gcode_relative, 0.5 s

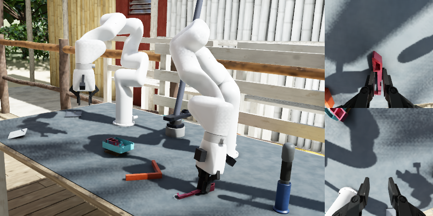R 371 -270 190, 0 0 -100, 77 -64 0, 41. L 426 471 31, 18 -6 -98, 34 94 0, 17. Camera 1287 1016 518, -74 -64 -22, -66 75 4

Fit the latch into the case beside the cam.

T1 G91 G1 X0.0 Y-0.1 Z0.0
T2 G91 G1 X0.2 Y-0.3 Z-1.2 A0.0 B0.0 C0.0 S0.0
